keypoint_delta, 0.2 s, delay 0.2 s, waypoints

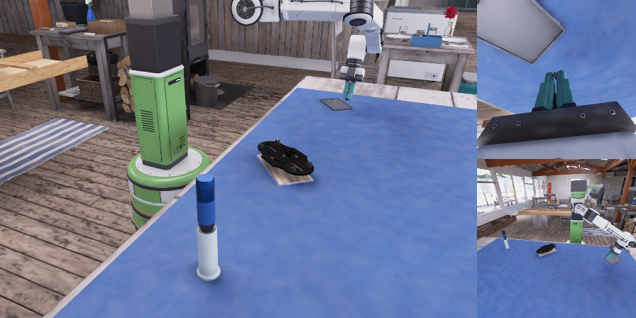R 468 490 1537, -18 90 -39, 91 0 -42, 8. Base. Camera 557, 0 46 89, 100 0 0

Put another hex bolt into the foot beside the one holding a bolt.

R461465404514510522499510527 B500500500
